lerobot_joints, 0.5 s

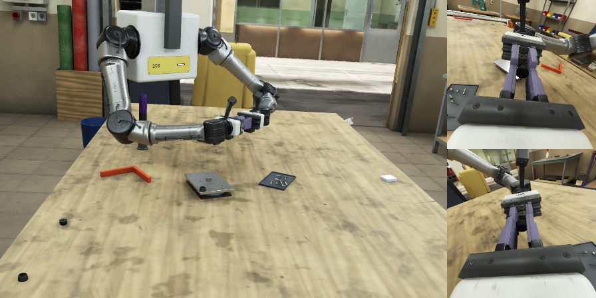R joints 40 17 -49 82 126 -67 -81, 484 49 190, -33 94 0, 94 33 0, 20. L joints 30 44 -55 110 138 -18 91, 475 72 179, 34 -94 0, -94 -34 0, 21. Torso joints 338. Base. Camera 1745 -1113 633, -72 62 -31, 64 77 6
{"right_j1.pos": 40.1, "right_j2.pos": 17.1, "right_j3.pos": -49.4, "right_j4.pos": 81.8, "right_j5.pos": 126.3, "right_j6.pos": -66.8, "right_j7.pos": -81.0, "right_grip.pos": 21, "left_j1.pos": 29.9, "left_j2.pos": 44.2, "left_j3.pos": -55.4, "left_j4.pos": 109.7, "left_j5.pos": 138.2, "left_j6.pos": -18.0, "left_j7.pos": 90.9, "left_grip.pos": 22, "t1.pos": 337.5, "forward.pos": 0.0, "left.pos": 0.0, "turn_left.pos": 0.0}

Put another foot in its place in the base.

{"right_j1.pos": 40.0, "right_j2.pos": 17.1, "right_j3.pos": -49.4, "right_j4.pos": 81.9, "right_j5.pos": 126.3, "right_j6.pos": -66.9, "right_j7.pos": -80.9, "right_grip.pos": 0, "left_j1.pos": 29.9, "left_j2.pos": 44.3, "left_j3.pos": -55.3, "left_j4.pos": 109.6, "left_j5.pos": 138.3, "left_j6.pos": -18.2, "left_j7.pos": 90.8, "left_grip.pos": 37, "t1.pos": 337.5, "forward.pos": 0.1, "left.pos": 0.0, "turn_left.pos": 0.0}
